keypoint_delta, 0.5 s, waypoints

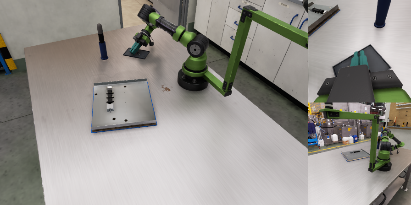R -133 729 1281, -57 54 -62, -73 1 68, 6. Camera 752, 0 67 74, 100 0 0

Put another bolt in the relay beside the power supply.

R492482487510508501515507493
